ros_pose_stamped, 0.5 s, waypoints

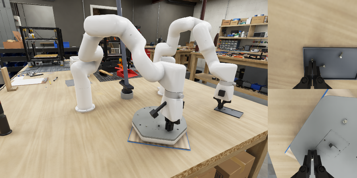R 540 -17 74, 0 0 -100, -100 0 0, 6. L 444 502 28, 0 0 -100, 96 29 0, 2. Camera 978 -419 456, -84 41 -34, 43 90 2
right_pose: {position: {x: 0.5403, y: -0.0171, z: 0.0735}, orientation: {x: 0.706, y: -0.708, z: 0.000, w: 0.002}}
right_gripper: {position: 0.0063}
left_pose: {position: {x: 0.4438, y: 0.5015, z: 0.0276}, orientation: {x: 0.596, y: 0.803, z: 0.000, w: 0.000}}
left_gripper: {position: 0.0019}

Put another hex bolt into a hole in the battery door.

right_pose: {position: {x: 0.5404, y: -0.0170, z: 0.0703}, orientation: {x: 0.706, y: -0.708, z: -0.003, w: -0.001}}
right_gripper: {position: 0.0114}
left_pose: {position: {x: 0.4428, y: 0.4942, z: 0.0578}, orientation: {x: 0.631, y: 0.776, z: -0.006, w: 0.006}}
left_gripper: {position: 0.0000}
